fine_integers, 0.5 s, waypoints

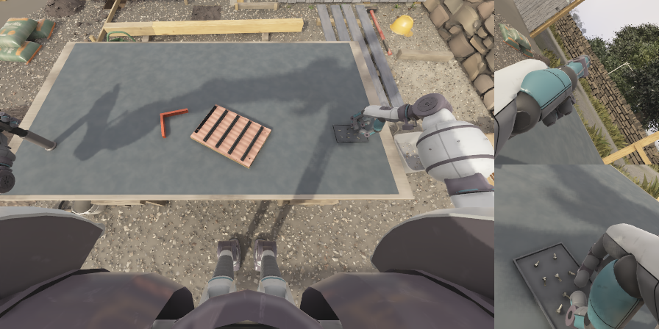R 588 -515 20, -12 12 -98, 81 58 -3, 0, tips 24 44 133, 27 73 136, 9 54 93. L 547 854 176, 86 -50 1, -50 -86 0, 0, tips 83 -118 98, 32 -74 110, 7 -68 106. Base. Head 0 68. Camera 131 0 723, 38 0 -93, 0 -100 0
58809,-51541,1995,-13636,-26418,-811,0,2426,4387,13349,2739,7288,13563,870,5449,9290,54732,85363,17584,19144,-5113,19302,0,8256,-11849,9844,3228,-7365,11044,707,-6809,10604,0,0,0,21,11850

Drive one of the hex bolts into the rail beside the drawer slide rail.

58809,-51533,2016,-13639,-26420,-811,33,2434,4392,13350,2738,7303,13572,870,5472,9255,55625,85941,17957,18565,-4890,19864,0,7549,-12161,9743,3228,-6915,10445,708,-6450,10058,17,-30,0,51,11836
